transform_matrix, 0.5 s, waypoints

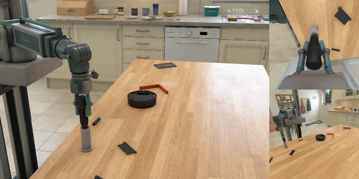R 471 -265 169, 0 0 -100, 99 -17 0, 33. Base. Camera 945 -1278 674, -24 90 -36, 97 25 -2
matrix: 0.166 0.986 -0.001 0.471 0.986 -0.166 0.001 -0.265 0.001 -0.001 -1.000 0.169; gripper: 0.033
base: 0.000 0.000 0.000

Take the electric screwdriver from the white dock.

matrix: 0.166 0.986 -0.001 0.471 0.986 -0.166 0.001 -0.265 0.001 -0.001 -1.000 0.187; gripper: 0.001
